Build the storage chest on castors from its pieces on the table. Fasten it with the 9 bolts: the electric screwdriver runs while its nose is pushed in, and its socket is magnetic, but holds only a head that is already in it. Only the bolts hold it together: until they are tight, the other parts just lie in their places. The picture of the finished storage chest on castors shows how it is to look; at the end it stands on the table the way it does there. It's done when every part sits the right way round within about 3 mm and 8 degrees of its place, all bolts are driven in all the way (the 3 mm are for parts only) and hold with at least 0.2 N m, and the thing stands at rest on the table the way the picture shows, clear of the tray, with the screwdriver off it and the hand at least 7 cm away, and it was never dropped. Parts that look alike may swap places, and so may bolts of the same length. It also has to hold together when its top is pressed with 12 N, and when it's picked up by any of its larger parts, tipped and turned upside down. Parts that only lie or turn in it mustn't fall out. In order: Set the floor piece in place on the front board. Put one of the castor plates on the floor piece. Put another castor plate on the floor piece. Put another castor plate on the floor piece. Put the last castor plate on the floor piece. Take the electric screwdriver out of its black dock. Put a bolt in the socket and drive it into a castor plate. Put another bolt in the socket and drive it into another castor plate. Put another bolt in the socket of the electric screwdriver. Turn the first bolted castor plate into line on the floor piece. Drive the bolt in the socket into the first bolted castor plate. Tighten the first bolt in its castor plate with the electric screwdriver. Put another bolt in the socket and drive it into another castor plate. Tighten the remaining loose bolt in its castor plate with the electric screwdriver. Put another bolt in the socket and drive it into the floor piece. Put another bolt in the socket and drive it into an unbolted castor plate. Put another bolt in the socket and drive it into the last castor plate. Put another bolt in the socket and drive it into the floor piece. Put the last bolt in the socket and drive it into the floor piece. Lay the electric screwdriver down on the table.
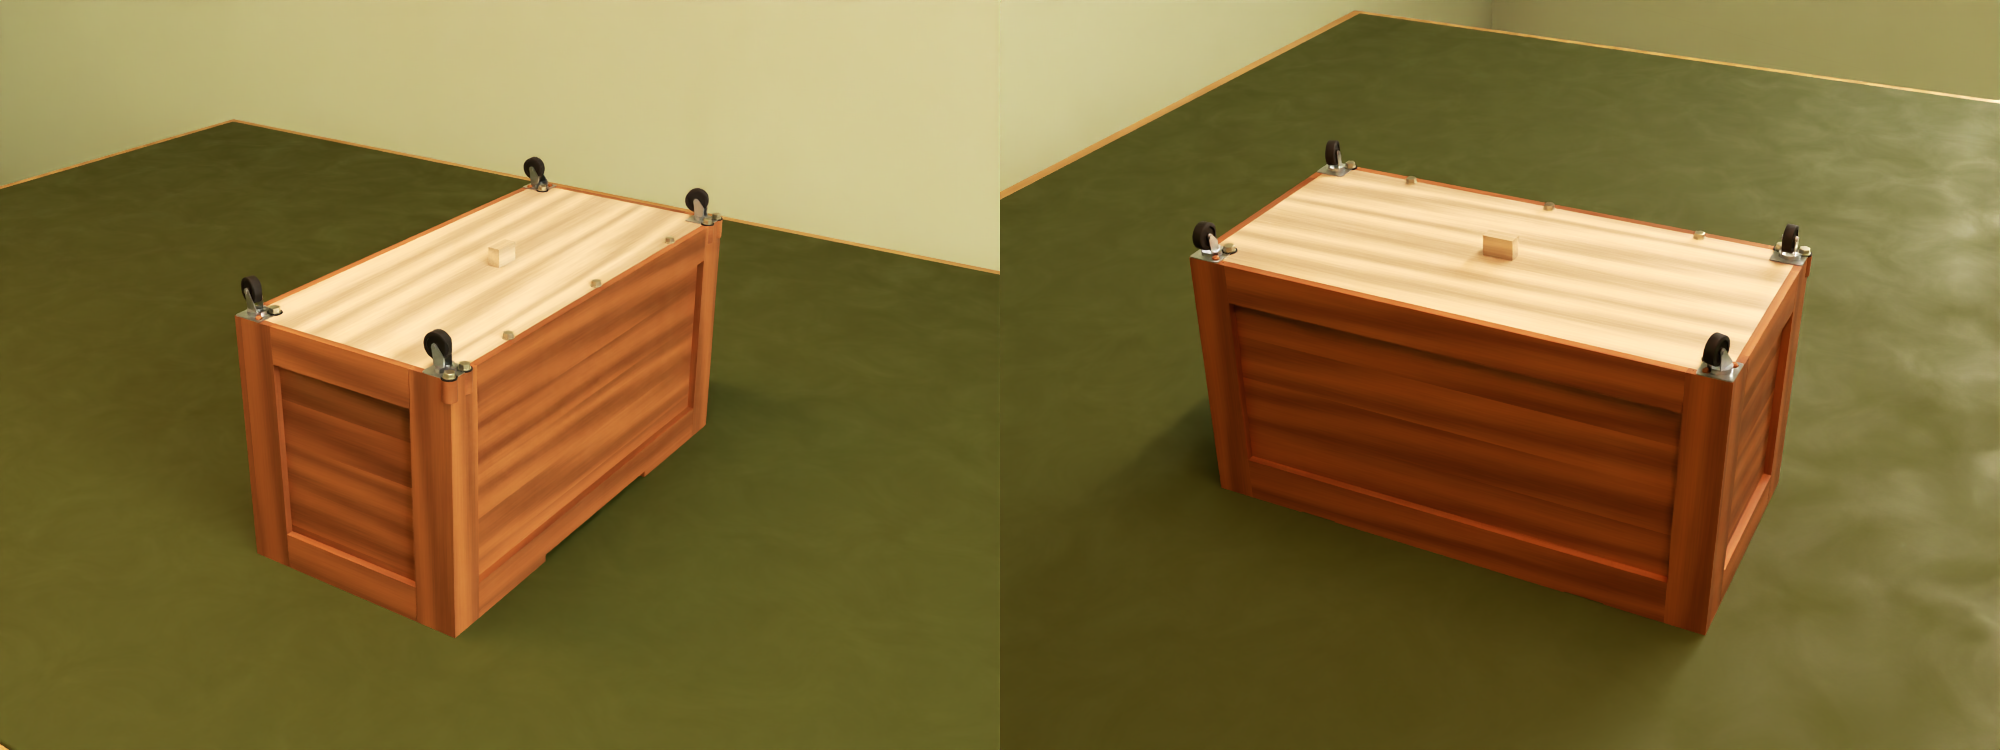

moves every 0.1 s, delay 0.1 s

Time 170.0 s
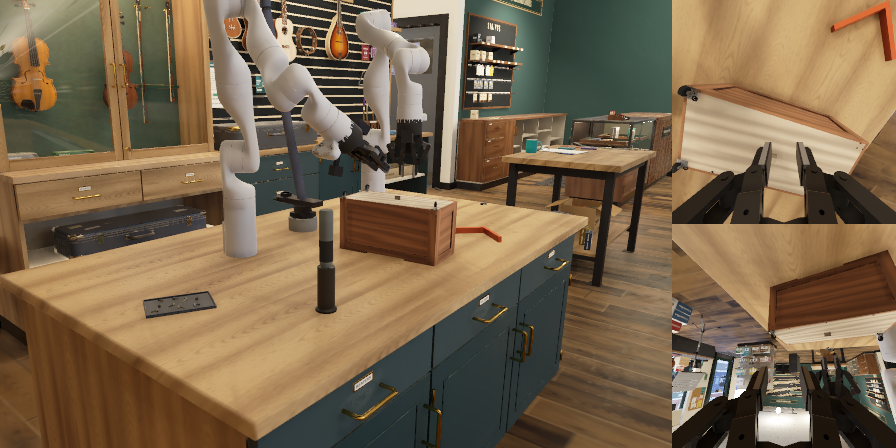C514 R527542581566559547442501581036e433443587 L557555647502600500598498478028e531443713

L553498522500489500500e512499502
L551498524500490500500
L550499525500490500500
L549500525500489500500
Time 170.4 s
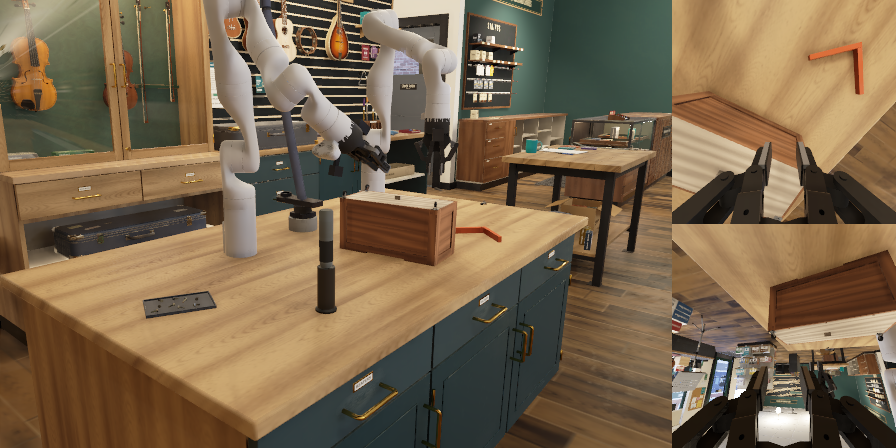C514 R527542581566559547442501581036e433443587 L579555656501600500600499494028e537443714

L547501525500489500500
L546502527500489499500
L544501531500489499500
L542499535500488500500e513501501
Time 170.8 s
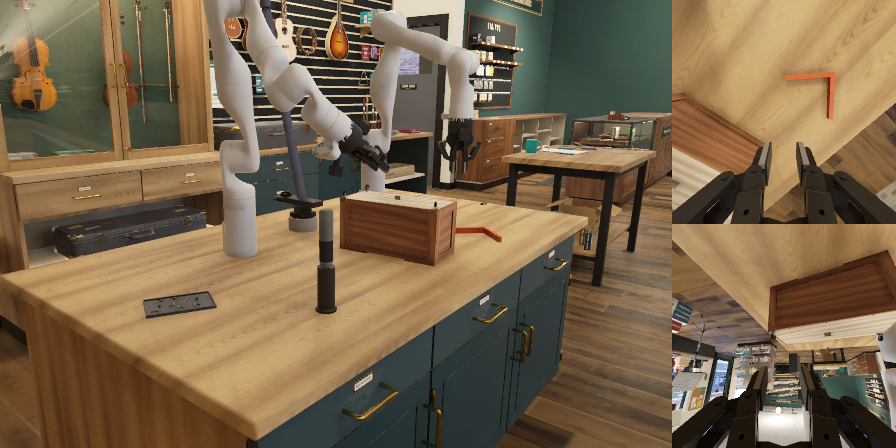C514 R527542581566559547442501581036e433443587 L598555668502600500599498510028e544443714

L539499537500488500500
L537501539500488500500
L534503542500489500500
L531503544500489500500
